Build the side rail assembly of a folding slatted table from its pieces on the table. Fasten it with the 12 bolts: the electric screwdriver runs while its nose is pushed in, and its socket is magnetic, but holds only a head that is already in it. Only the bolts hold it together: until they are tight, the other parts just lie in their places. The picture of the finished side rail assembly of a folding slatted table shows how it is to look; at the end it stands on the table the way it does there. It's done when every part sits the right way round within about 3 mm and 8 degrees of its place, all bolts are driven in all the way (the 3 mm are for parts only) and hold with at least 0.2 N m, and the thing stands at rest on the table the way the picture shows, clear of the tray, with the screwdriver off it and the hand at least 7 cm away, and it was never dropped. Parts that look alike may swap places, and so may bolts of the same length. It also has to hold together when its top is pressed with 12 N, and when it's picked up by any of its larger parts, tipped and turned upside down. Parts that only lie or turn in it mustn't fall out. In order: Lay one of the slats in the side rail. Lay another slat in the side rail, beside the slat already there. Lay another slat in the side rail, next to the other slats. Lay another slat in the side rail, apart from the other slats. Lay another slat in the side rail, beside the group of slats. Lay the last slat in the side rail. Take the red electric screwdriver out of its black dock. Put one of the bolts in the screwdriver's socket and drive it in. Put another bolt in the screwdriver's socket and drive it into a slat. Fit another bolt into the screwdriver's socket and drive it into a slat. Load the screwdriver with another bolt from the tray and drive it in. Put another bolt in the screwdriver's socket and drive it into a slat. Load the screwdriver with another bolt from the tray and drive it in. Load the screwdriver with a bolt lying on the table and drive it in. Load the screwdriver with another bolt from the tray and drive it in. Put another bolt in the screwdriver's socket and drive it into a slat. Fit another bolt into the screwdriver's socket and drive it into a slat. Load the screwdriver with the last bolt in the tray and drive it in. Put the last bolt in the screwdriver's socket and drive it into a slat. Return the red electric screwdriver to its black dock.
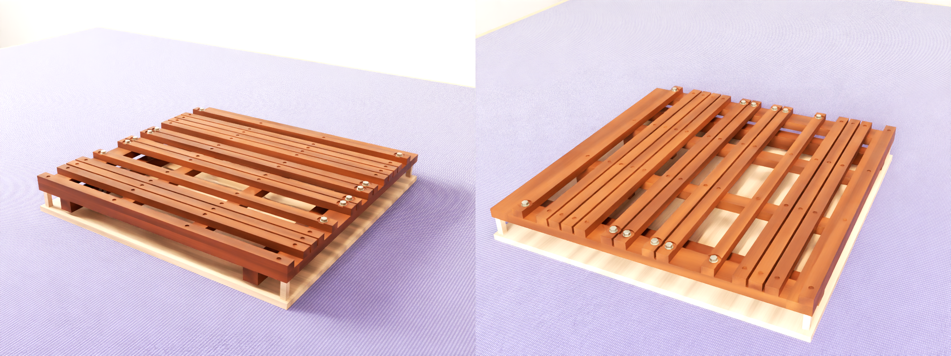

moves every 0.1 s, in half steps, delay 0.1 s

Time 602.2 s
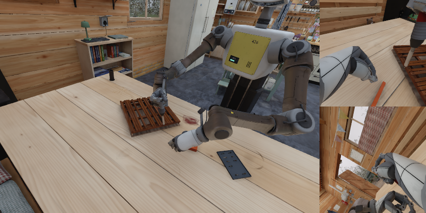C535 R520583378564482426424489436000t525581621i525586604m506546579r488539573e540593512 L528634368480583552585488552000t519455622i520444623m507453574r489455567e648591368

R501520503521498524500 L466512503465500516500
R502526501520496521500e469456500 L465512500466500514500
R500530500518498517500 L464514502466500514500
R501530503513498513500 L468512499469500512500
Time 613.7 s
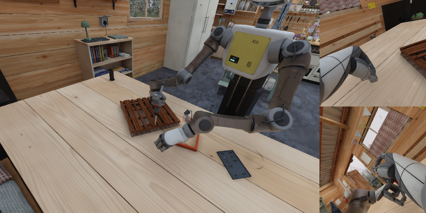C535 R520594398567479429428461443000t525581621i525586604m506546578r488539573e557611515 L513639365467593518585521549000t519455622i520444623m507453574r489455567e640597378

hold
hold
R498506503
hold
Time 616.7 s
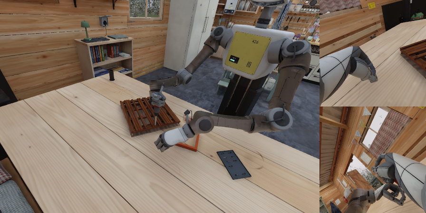C535 R519595398567479429428461443000t525581621i525586604m506546578r488538573e558611515 L513639365467593518585521549000t519455622i520444623m507453574r489455567e640597378

R501506503 L549502488498512496500e542484460
L560500485499524495500
L561498483498532492500
L557496483496536491500
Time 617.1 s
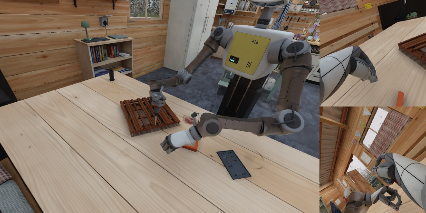C535 R519595398567480429428461442000t525581621i525586604m506546578r488538573e557612515 L524640362471594519590520538000t519455622i520444623m507453574r489455567e651591367

L553496485496538491500
L553494485496538491500
R500508504 L553494485496536491500
L552492487498536492500
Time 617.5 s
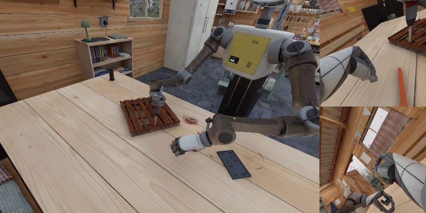C535 R519595398567480429428461443000t525581621i525586604m506546578r488538573e557611515 L536640359483596522598515512000t519455622i520444623m507453574r489455567e656578358

L552494487499538490500m500500501
L552496487497538489500t500502500i500499500m500500502r500501502
L551494489496538491500t499504500i499497500m499500505r500501504
L551494489496538491500t500502501i500499501m499500505r500501504
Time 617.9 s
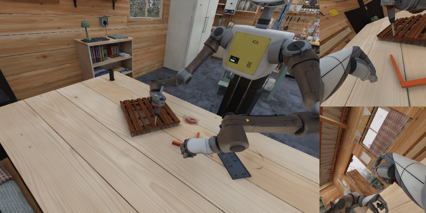C535 R520595398568480429428461442000t525581621i525586604m506546578r488538573e557611515 L546640357493597523599509489000t519455622i520443623m507453575r489456567e658571354

L551494489496538491500t500503501i500497501m500500502
L551492489496538491500i500498500m500500501
L554494488497538489500e490482497
L551494489497538489500t500500499i499500500m500500501
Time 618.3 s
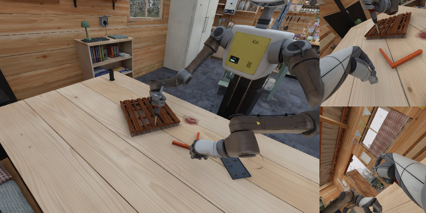C535 R520595398568480429428461442000t525581621i525586604m506546578r488538573e557611515 L557639354505598520593503463000t518459623i519440624m507453579r489457571e660569353

L551492489496538491500t500501500i500499500
L553494490496536491500
L554496488494536490500
L553496490494538490500
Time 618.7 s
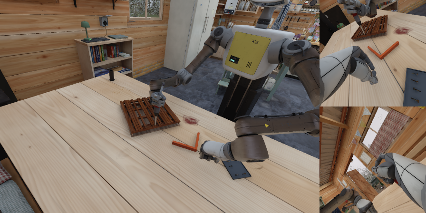C535 R520595398568480429428461442000t525581621i525586604m506546578r488538573e557611515 L571638351517598513578495437000t518460622i519439624m507453580r489457571e660565352

L555494491494538490500
L555494491497536489500
L553496490497536489500
L553498490494538490500
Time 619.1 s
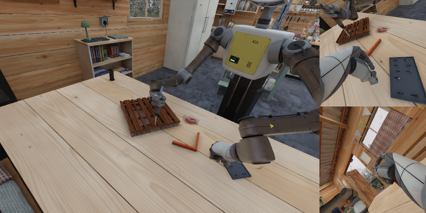C535 R520595398568480429428461442000t525581621i525586604m506546578r488538573e557611515 L583638348525597504558489419000t518460622i519439624m507453580r489457571e661563351

L553498490494538490500
L553498490496538491500e497488498
L553504490496536491500
L555510491494536490500
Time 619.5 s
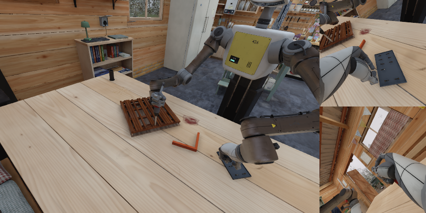C535 R520595398568480429428461442000t525581621i525586604m506546578r488538573e557611515 L594638345531595493533483407000t518460622i519439624m507453580r489457571e663560350

L551524493496532491500
L545536492497526493500
L531538495497518493500
L513528498
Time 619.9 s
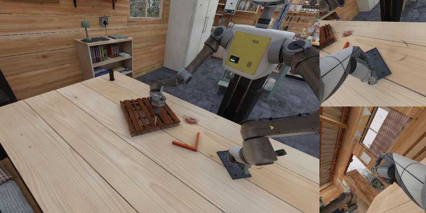C535 R520595398568480429428461442000t525581621i525586604m506546578r488538573e557611515 L605644343533593484511479403000t518460622i519439624m507453580r489457571e665563350

L501518503
L499512502
L499508502
L501504503
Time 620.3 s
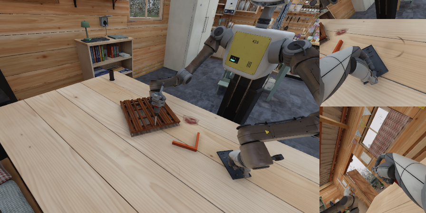C535 R520595398567480429428461442000t525581621i525586604m506546578r488538573e557611515 L606648343534592483509479403000t518460622i519439624m507453580r489457571e664565351

L501502503
hold
L499500502
hold
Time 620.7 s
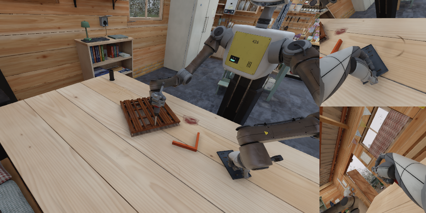C535 R520595398567480429428461442000t525581621i525586604m506546578r488538573e557611515 L606649343534592483509479403000t518460622i519439624m507453580r489457571e664565351

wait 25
L501498503
L507502504500502500500
L513506505500504500500
L516508505
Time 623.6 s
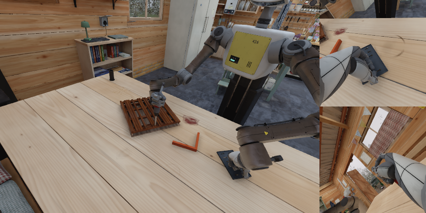C535 R520595398567480429428461442000t525581621i525586604m506546578r488538573e557611515 L607650343534593482508479403000t518460622i519439624m507453580r489457571e665565351

L516508505500502500500
L510508503500502500500
L502508504
L498508503
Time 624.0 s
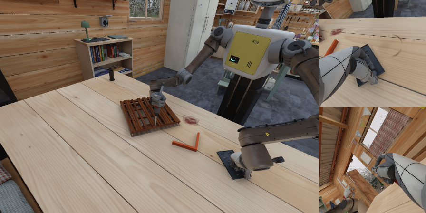C535 R520595398567480429428461442000t525581621i525586604m506546578r488538573e557611515 L609652344533593482507479403000t518460622i520439623m507453580r489457571e666566351

L499506502
L500506500i499499501
L500506500
L501506503i498498502
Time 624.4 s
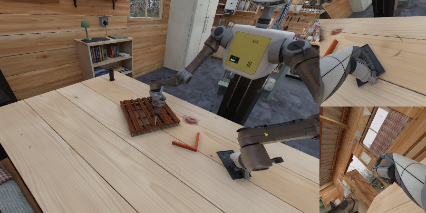C535 R520595398567480429428461443000t525581621i525586604m506546578r488538573e557611515 L609652344533593482507479402000t518460622i520441622m507453580r489457571e666567351

R499510502 L500506504i498497503
L500506504i498495504
Lt500498500i499497503
Lt501495500i500501502
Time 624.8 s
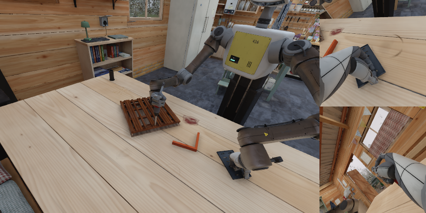C535 R520595398568480429428461443000t525581621i525586604m506546578r488538573e557611515 L609652344533593482507479403000t518460622i520443622m507453580r489457571e666567351

Li500502502
Lt501495500
Lt500497499i500501500
R498508503 Lt500494498i500502498m500500497r500500497
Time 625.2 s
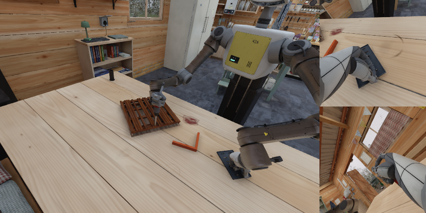C535 R520595398568480429428461442000t525581621i525586604m506546578r488538573e557611515 L609652345533593482507479403000t518457623i520445623m507453580r489457571e666567351

hold
L502504501i501503499m500500496r500500497
L501500503m500500497r500500497
L501494503m500500497r500500497
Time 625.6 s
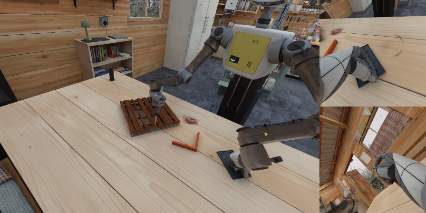C535 R519595398567480429428461442000t525581621i525586604m506546578r488538573e557611515 L609652344533593482507479403000t518457622i520445623m507453576r489456567e666567351

L502490501m500500497r500500497
L499484502i500504498m500500497r500499497
L499480502m500500497e498486496
L501480503m500500497r500499498
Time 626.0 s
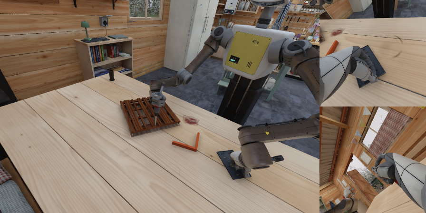C535 R520595398568480429428461442000t525581621i525586604m506546578r488538573e557611515 L609650344533593482507479403000t518456623i520445623m507453572r489456563e667565350

L501482503m500499497r500499498
L499488502
Lt500495498r500499499
Lt500495498
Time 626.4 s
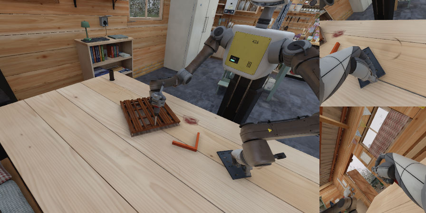C535 R520595398567480429428461442000t525581621i525586604m506546578r488538573e557611515 L609647344533593482507479403000t518456623i520445623m507452569r489454561e667563350

L499498502t500495498
Lt500495498
Lt500495498
Lt500495498
Lt500495498
Lt500495498i501505497
Lt500495498
Lt500495498
Lt500495498i501504497
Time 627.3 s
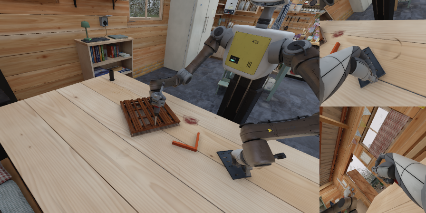C535 R520595398567480429428461442000t525581621i525586604m506546578r488538573e557611515 L609647344533593482507479403000t518456623i520445623m507452569r489454561e667563350

Lt500495498
Lt500495498
Lt500496498i501505497
Lt500496498
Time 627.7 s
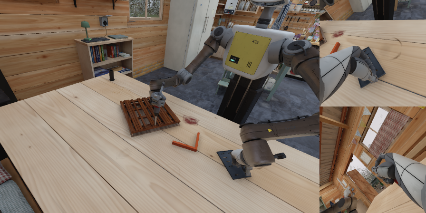C535 R520595398567480429428461442000t525581621i525586604m506546578r488538573e557611515 L609647344533593482507479403000t519456622i520444623m507452569r489454561e667563350

Lt500496498
Lt500495499
Lt500495499
Lt500495499
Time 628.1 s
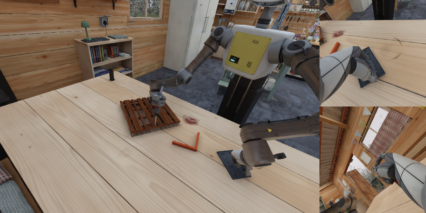C535 R520595398567480429428461442000t525581621i525586604m506546578r488538573e557611515 L609647344533593482507479403000t519456622i520444623m507452569r489454561e667563350

Lt500496498
Lt500496498
Lt500496498
Lt500496498
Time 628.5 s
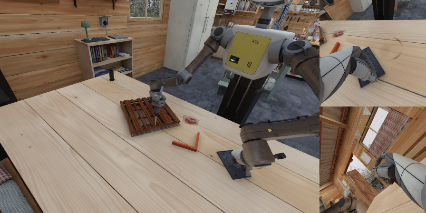C535 R520595398567480429428461442000t525581621i525586604m506546578r488538573e557611515 L609647344533593482507479403000t519456622i520444623m507452569r489454561e667563350

Lt500496498
Lt500496498
Lt500496498
Lt500496499
Lt500495499
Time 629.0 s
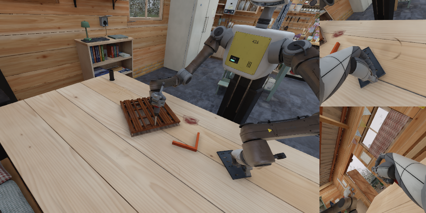C535 R520595398567480429428461442000t525581621i525586604m506546578r488538573e557611515 L609647344533593482507479403000t519456622i520445623m507452569r489454561e667563350

Lt500495499
Lt500496498
Lt500496498
Lt500496498
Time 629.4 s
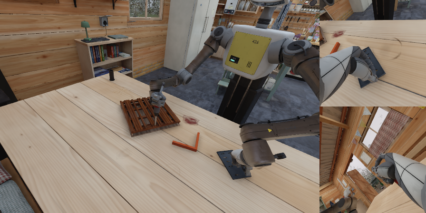C535 R520595398567480429428461442000t525581621i525586604m506546578r488538573e557611515 L609647344533593482507479403000t519456622i520444623m507452569r489454561e667563350

Lt500496498
Lt500496498
Lt500496498
Lt500496499
Lt500496499
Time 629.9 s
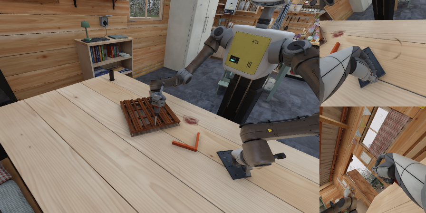C535 R520595398567480429428461442000t525581621i525586604m506546578r488538573e557611515 L609647344533593482507479403000t519456622i520445623m507452569r489454561e667563350

Lt500496499
Lt500496498
Lt500496498
Lt500496498
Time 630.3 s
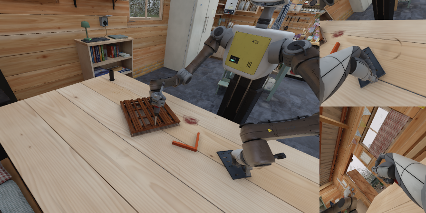C535 R520595398567480429428461442000t525581621i525586604m506546578r488538573e557611515 L609647344533593482507479403000t519456622i520445623m507452569r489454561e667563350

Lt500496499
Lt500496499
Lt500496499
Lt500496498
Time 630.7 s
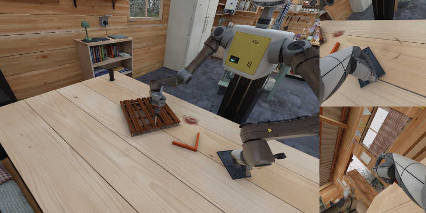C535 R520595398567480429428461442000t525581621i525586604m506546578r488538573e557611515 L609647344533593482507479403000t519456622i520444623m507452569r489454561e667563350

Lt500496498
Lt500496498
Lt500496499
Lt500496499
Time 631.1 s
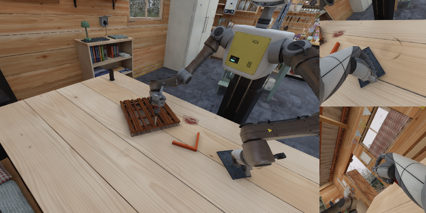C535 R520595398567480429428461442000t525581621i525586604m506546578r488538573e557611515 L609647344533593482507479403000t519456622i520445623m507452569r489454561e667563350

Lt500496499
Lt499496498
Lt499496498
Lt499496498
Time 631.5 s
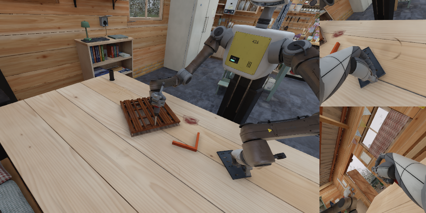C535 R520595398567480429428461442000t525581621i525586604m506546578r488538573e557611515 L609647344533593482507479403000t519456622i520445623m507452569r489454561e667563350

Lt499496499
Lt499496499
Lt499496498
Lt499496498
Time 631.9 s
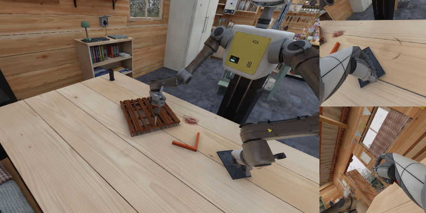C535 R520595398567480429428461442000t525581621i525586604m506546578r488538573e557611515 L609647344533593482507479403000t519456622i520445623m507452569r489454561e667563350

Lt499496499
Lt499496499
Lt499496499
R500506504 L497496505t499496498
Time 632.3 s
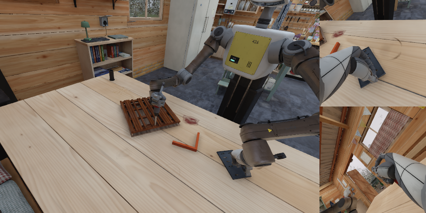C535 R520595398567480429428461442000t525581621i525586604m506546578r488538573e557611515 L609647344533593482507479403000t519456622i520445623m507452569r489454561e667563350

R500500504 L486486512497496501500t499496498
R500494504 L475478518495490501500t499496499i501506497
R500492504 L474472520492482502500t499496499
R500490504 L477470519489474503500t499496499
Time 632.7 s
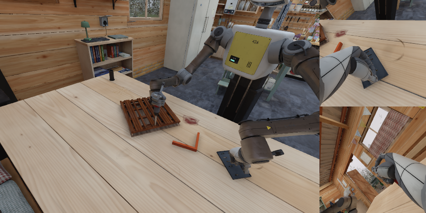C535 R519594398567479429428462443000t525581621i525586604m506546578r488538573e557611516 L605645347534592481512476404000t518456622i520445623m507452569r489454561e667562350

R502490504 L480468518489468503500t499496498
R502488504 L480468518488464504500t499496498
R504488505499496502500r500502495 L481466516490462506500t499496499
R503492507499494502500 L481468516491462507500t499495499i501505497
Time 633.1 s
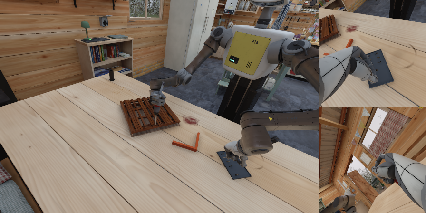C535 R519593398567478429427462443000t525581621i525586603m506546578r488538572e557611516 L600638350536591482535468412000t518457622i520445623m507452569r489454561e671558348

R503496507500492500500 L482470515493462508500t499495499
R502496504 L482470515493462508500t499496499
R501494503501500503500 L480468514495462509500t499496498e515482495
R501492503501504503500 L482470515499462509500t499496498
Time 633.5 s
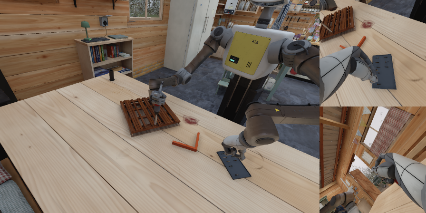C535 R520592399570478432430462440000t525581621i525586603m506546578r488538572e556611515 L596632352537592487559466427000t519456623i520445623m507452569r489454561e675555347

R499492502500508500500 L483470513499462509500t499496498
R500488500500508500500 L483470513501462510500t499496499
R502484501 L483472513503462511500t499496499
R501480503 L481472512503462511500t499496499
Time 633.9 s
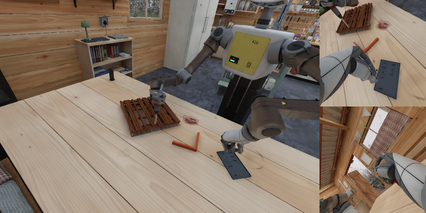C535 R519591398567478429427462443000t525581621i525586603m506546578r488538572e557612516 L592627355534594495577470444000t518456623i520445623m507452569r489454561e679552347

R501476503499500497500e491490499 L481474512504462512500t499496498
R502476501497500493500 L483474513506464513500t499496498
R504478500494500490500 L483476513506464513500t499496498
R505482499494500487500 L484478511509464512500t499496499
